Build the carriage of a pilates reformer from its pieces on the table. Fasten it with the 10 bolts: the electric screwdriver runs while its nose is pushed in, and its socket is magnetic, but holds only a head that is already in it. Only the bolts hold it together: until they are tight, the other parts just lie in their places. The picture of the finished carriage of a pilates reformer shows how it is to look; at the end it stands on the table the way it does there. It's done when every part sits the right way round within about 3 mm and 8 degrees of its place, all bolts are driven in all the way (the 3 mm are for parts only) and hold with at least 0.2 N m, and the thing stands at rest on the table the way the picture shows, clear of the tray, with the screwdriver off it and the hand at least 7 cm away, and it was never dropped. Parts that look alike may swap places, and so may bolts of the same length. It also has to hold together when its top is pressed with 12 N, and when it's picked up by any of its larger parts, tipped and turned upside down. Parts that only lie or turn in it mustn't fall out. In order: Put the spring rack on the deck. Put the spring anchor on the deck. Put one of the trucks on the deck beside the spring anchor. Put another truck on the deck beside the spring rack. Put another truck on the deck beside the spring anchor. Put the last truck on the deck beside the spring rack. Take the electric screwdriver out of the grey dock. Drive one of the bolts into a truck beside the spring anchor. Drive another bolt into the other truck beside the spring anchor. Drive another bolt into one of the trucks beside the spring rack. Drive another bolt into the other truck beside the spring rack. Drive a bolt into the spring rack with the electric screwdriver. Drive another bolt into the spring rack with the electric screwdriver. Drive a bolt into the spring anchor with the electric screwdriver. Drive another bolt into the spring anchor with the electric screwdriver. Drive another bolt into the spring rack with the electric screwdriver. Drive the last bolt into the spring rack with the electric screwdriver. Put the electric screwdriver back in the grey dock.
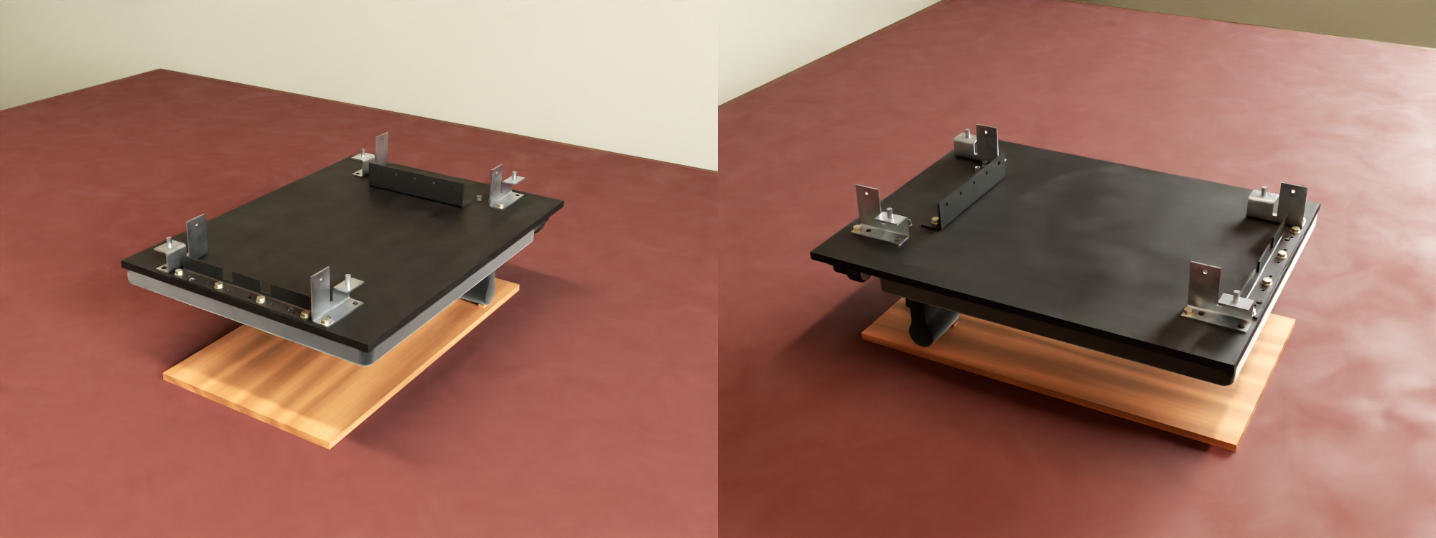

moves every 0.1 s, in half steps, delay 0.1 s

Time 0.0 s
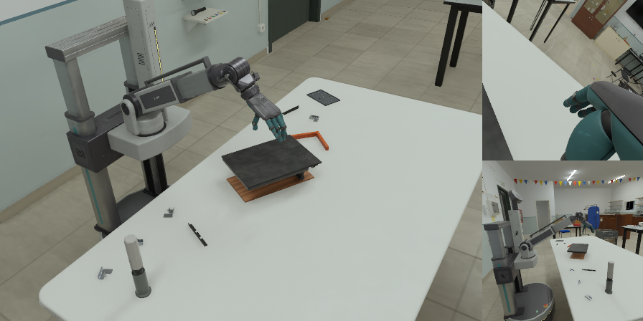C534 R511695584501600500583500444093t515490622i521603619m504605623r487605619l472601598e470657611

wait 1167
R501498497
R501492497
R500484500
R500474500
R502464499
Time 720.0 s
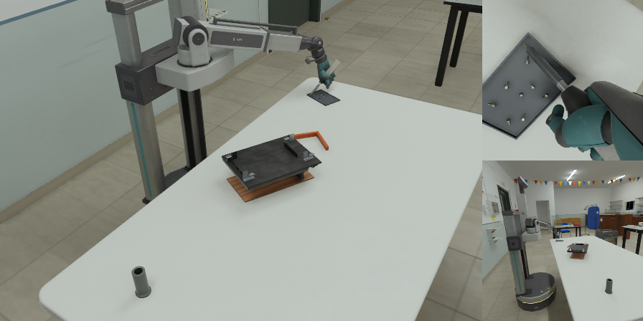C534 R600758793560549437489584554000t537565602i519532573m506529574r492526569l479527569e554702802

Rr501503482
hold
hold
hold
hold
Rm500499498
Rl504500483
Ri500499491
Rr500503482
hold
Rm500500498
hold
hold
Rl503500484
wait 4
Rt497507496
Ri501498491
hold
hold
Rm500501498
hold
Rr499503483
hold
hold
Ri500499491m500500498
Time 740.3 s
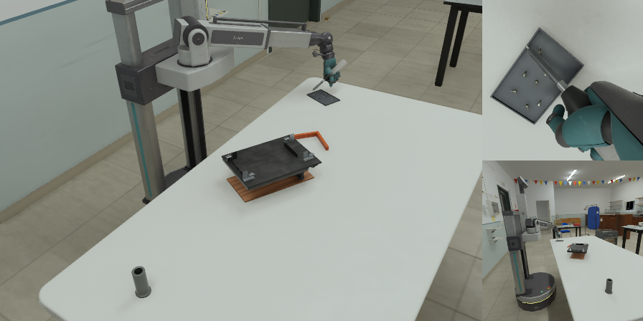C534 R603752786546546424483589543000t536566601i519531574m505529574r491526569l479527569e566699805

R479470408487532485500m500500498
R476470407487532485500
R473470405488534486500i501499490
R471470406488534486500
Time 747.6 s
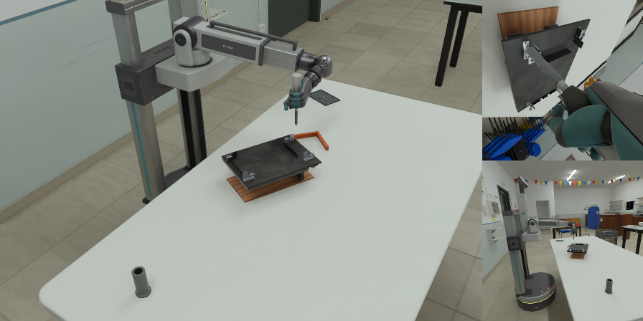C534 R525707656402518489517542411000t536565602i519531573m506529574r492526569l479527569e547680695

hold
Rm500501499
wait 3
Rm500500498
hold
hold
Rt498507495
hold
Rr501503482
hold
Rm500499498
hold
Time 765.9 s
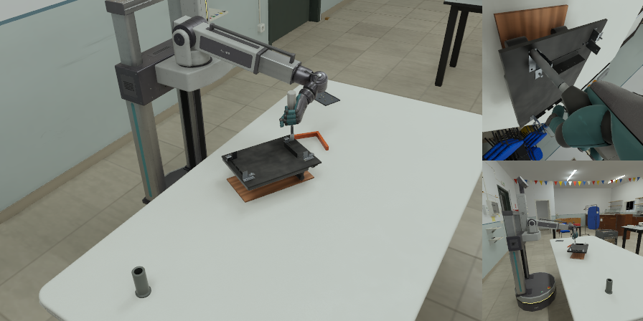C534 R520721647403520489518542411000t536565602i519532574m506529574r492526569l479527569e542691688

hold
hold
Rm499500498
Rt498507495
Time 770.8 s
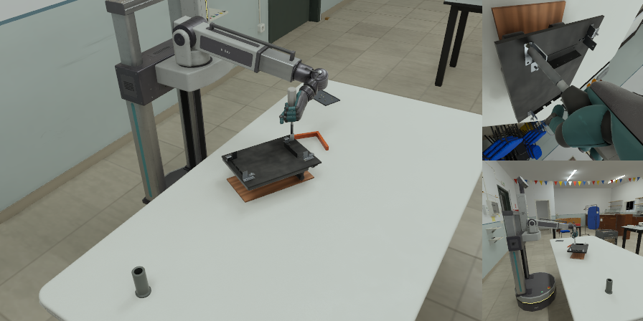C534 R520717648402518489518542411000t537565602i519531574m505529574r492526569l479527569e543688688

R504452511
R517460525
R526476538m501500498
R526488538
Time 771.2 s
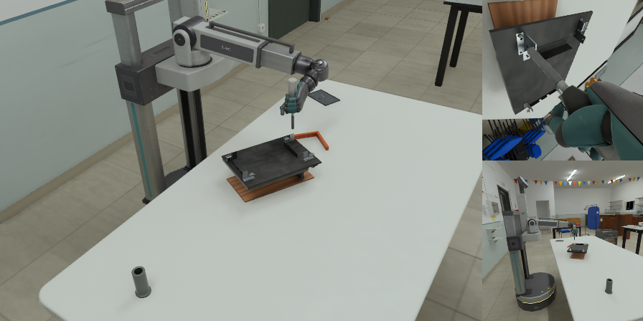C534 R522708651402519489518542411000t537565602i519531574m505529574r492526569l479527569e543681691

R519494528l504501484
R510498513
R504498502
Ri500499490m500500498
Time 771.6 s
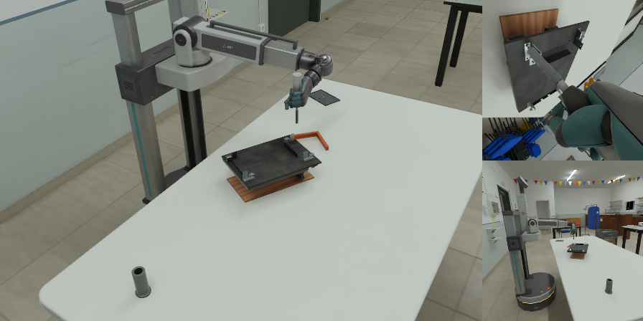C534 R526707657402518489518542411000t537565602i519531574m506529574r492526569l480527569e547680696

hold
hold
hold
hold
Rm499500498l503501484
hold
Rt497508495l503500485
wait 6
Rm501500498
hold
Rt498507496
hold
hold
Ri501498490
hold
hold
hold
Rm499500498
hold
hold
hold
Ri500499490
Rm500500498
hold
Rt497507495
hold
hold
hold
Rm501500498
Rt497506497
hold
hold
hold
Rm500500498
hold
hold
hold
hold
hold
Rm499500498
hold
hold
hold
hold
Rm500500498l504501485
hold
hold
hold
Rl504501484
Rt498506496m501500498l503501485
hold
hold
hold
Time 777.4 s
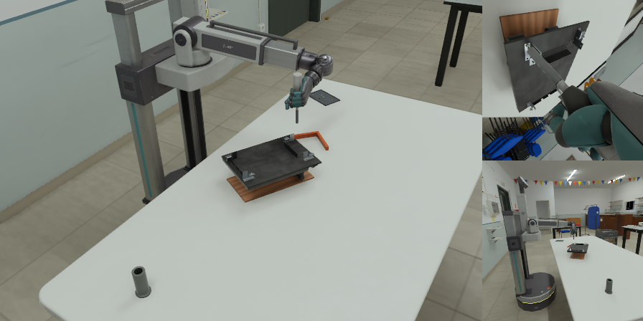C534 R526707657402518489518542411000t537565602i519531574m505529574r492526569l479527569e547680696

Rt498506497
Rm500500498
hold
hold
Rl503500485
hold
hold
Rm499500498
hold
hold
hold
Rm500500498
hold
Rl503501484
hold
Rt497507496i501498489
Rm501500498
hold
hold
hold
hold
hold
Rm500500498
Rr500503482
Ri500499489
hold
Rm499500498
hold
hold
hold
hold
hold
hold
Rm501500498l504501484
hold
hold
hold
hold
Rl503501484
Ri501499490l504501484
Rl503500485
Rl503501484
Rt498507496
Rm499499498
hold
hold
Rm500500498
Rl503500485
Rl503501484
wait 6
Ri500499490
hold
hold
Rm501500498r500503483
hold
Rt497507496
hold
hold
hold
hold
Rm500501498
hold
hold
hold
Rm499500498
hold
hold
hold
hold
Rm500499498
hold
hold
Rm501500498
hold
hold
Ri501499490
hold
hold
hold
Rm500500498
R504500502500498500500
R509502508501494502500
R518504515502486503500
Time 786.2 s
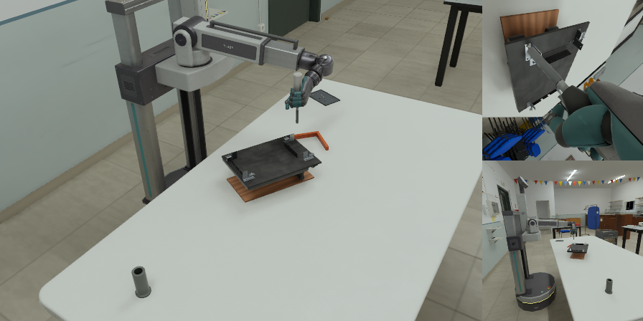C534 R526707658402518488518542411000t537565602i519531574m506529574r492526569l479527569e547680696

R525506523502480508500
R532508532502474511500
R538510538503468512500
R542508540503466512500m499500498
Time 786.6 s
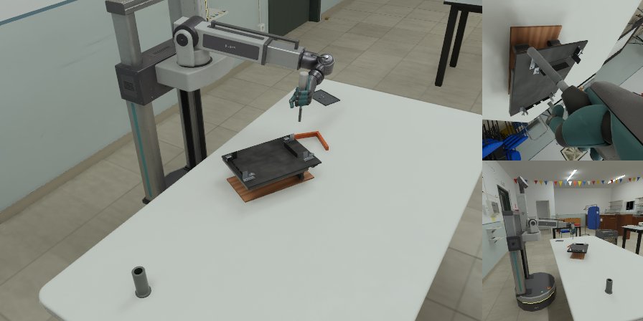C534 R533709663404511473529545416000t537565602i519531574m506529574r492526569l479527569e549683705

R544510544504466514500
R545512546504464514500i500499490
R544512548504464514500t498507495
R544512548503466512500m500500498
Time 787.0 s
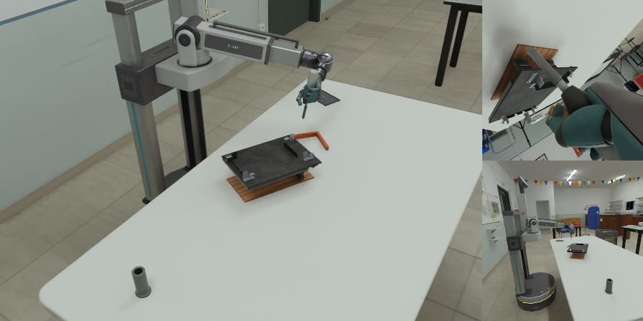C534 R543711672414501449544551426000t537565602i519531574m505529574r492526569l479527569e550688720

R544514548503466512500
R545514550504464514500
R546514552504464514500
R546516552504466514500m501500498
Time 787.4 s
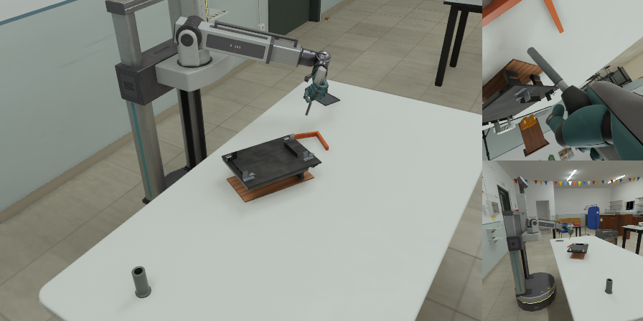C534 R553714682431492428556557440000t537566601i519531573m505529574r492526569l479527569e550692735

R544516553504466514500t497506497
R546516556505466513500
R546516559506464515500
R546518559505464516500
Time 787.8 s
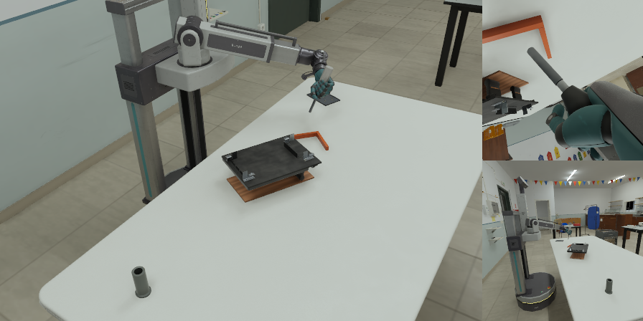C534 R564717694452487413562565456000t536565602i519531573m506529574r492526569l479527569e549696748

R544520560504466514500
R544520560504466514500
R543520563505464516500m500500498
R541520564506464515500
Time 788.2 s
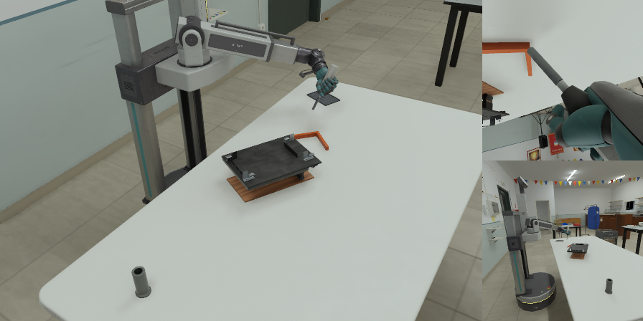C534 R575721708478483404563573473000t536565602i519531573m506529574r492526569l479527569e548699759

R541520567506464515500
R539522568506464515500i501499490
R539524568505464516500
R537522569505464516500
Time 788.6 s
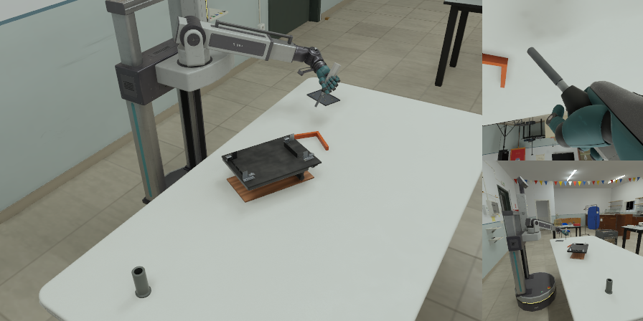C534 R584726723506485401559581491000t536565602i519531573m506529574r492526569l479527569e545702769

R538522570506464515500
R536524570506466515500
R534524571505466516500
R532524572505464516500m499500498
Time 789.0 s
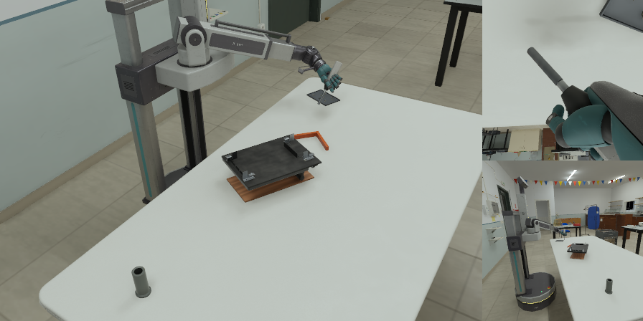C534 R593732739532488406549587506000t536565602i519531574m506529574r492526569l479527569e544704778

R532524572505464516500
R531524574506464518500
R530524575506464518500
R527524575507464517500
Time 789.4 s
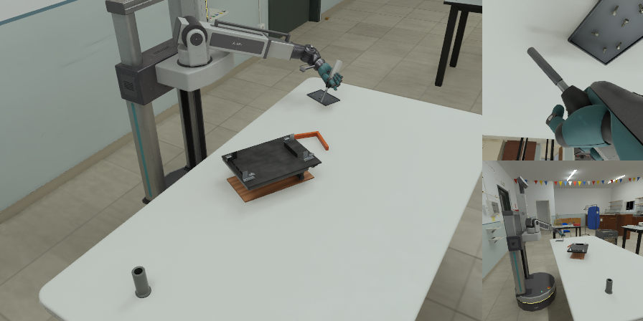C534 R601738755556494417536592518000t536565602i519531574m505529574r492526569l479527569e543705785

R524524574507464517500m500500498
R522522575506464518500i500499490
R521522573506464518500m501500498
R521520569505466516500
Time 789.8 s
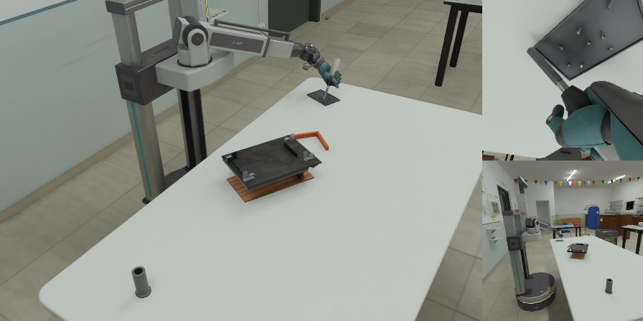C534 R606743773575503434519594527000t536565602i519531573m505529574r492526569l479527569e543706791

R517518562505468513500
R513514550505474513500l503501483
R510510533504482511500
R506506518504490507500
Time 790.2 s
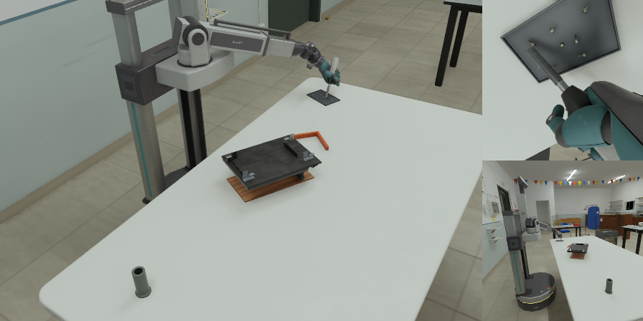C534 R610747786587511451505595530000t536565602i519531573m506529574r492526569l479527569e545706795

R503502505t498506496
hold
R501498497
R501498497502500503500i501499490
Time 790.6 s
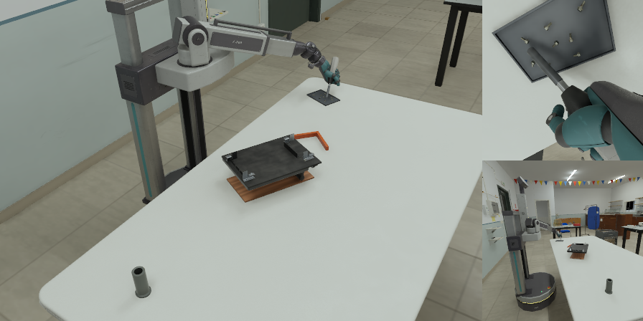C534 R610748788588513454502595531000t536566601i519531573m506529574r492526569l479527569e546706796

hold
hold
Rt498506497m500500499
R499498498
Rl504501483
hold
hold
hold
hold
hold
Rl503500484
Ri500499490
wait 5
Rt497507496m499499498
hold
hold
Rm500500498
hold
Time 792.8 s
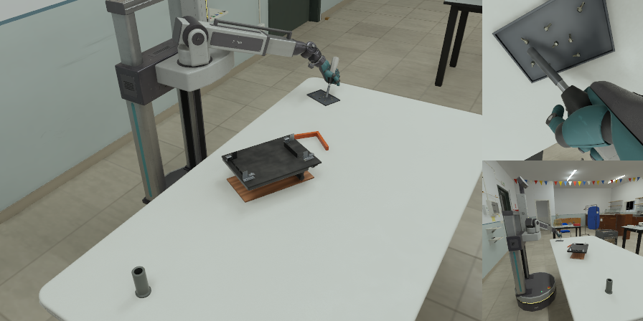C534 R610748788588514454502595532000t536565602i519531573m506529574r492526569l479527569e546706796

hold
hold
Ri501499490
Rm501500498
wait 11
Rm500501498
hold
hold
Ri500499490
hold
hold
hold
Rm499500498r500503482
Rl504501484
hold
Rm500499498
hold
Ri501499490
hold
Rm501500498
hold
hold
hold
hold
hold
Rl503501484
hold
hold
Rt498506496
Rl502500484
Rl503501484
Rl503500485
hold
Rm500500499
hold
hold
Ri500499490
hold
Rm499500498
hold
R498502497502498503500
R497508495
R497508495
R498502497504500502500m501500498l504501484
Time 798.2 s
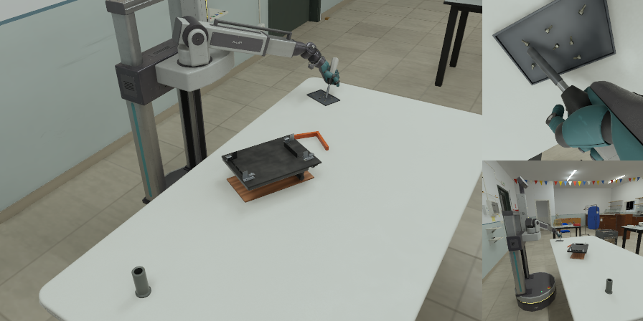C534 R610749788588515455500595532000t537565601i519531573m505529574r492526569l479527569e546706795

hold
R501498497r500503483
hold
hold
Rl503501484
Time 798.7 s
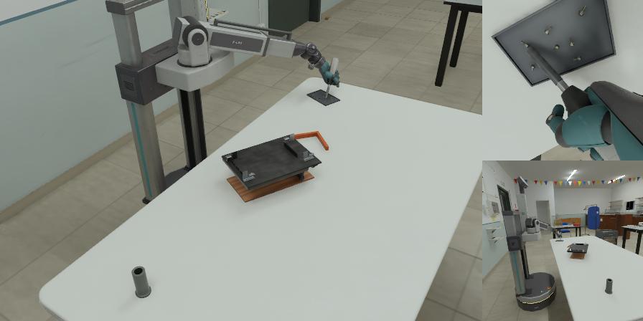C534 R610750788588516455500594533000t537565602i519531573m506529574r492526569l479527569e546706795

hold
Rl503500485
Rl503501484
Rt497507497
Rl503500485
hold
Ri501499490
hold
Rt497507495
hold
hold
Rl504501485
hold
Rm500500498
hold
Rl504501484
Rl503500485
Rt498506496l503501484
Rl503500485
Rl503501484
Rt498506497
Rl503500485
hold
hold
Rl503501484
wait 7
Ri500499490
hold
hold
hold
Rt497506496l504501484
R498500497
R494502494498498501500
R492504491
R496502493500498500500
Rl503500485
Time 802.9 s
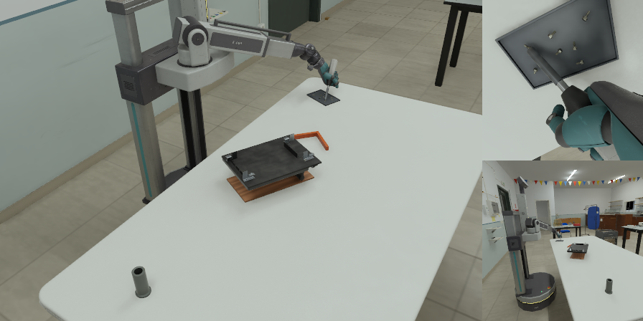C534 R609751787588515456500595532000t536566601i519531573m506529574r492526569l480527569e545707794

Rl503501484
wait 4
Rl503500485
Rl503501484
Rl504501484
Rl503500485
hold
Rm499500498
hold
R501500497
R501504497
R501506497i501499491m500500498
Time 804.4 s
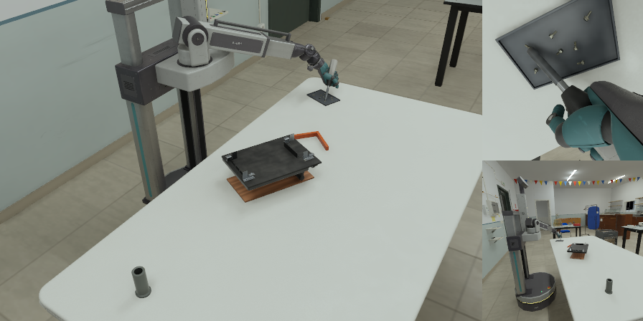C534 R609751787589514456500595532000t536566601i519531573m505529574r492526569l479527569e544708794

R501506497
Rm501500498l504501485
hold
hold
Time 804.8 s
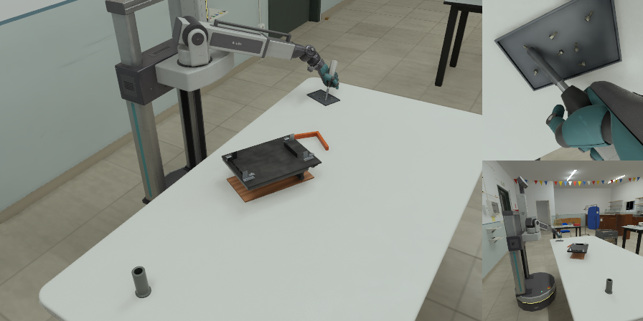C534 R609752787589515456500595531000t536565601i519531574m505529574r492526569l479527569e545709794

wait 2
Rl503501484
hold
Rl503500485
Rl503501484
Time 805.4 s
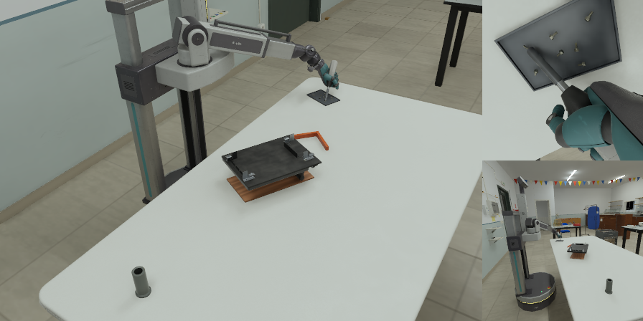C534 R609752787588515456500595531000t536565601i519531574m506529574r492526569l479527569e545709794

Rl504501484
Rt498507497
Rl503500485
hold
Rl503501484
Rl503501485
Rt498507495
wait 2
Rt497507495
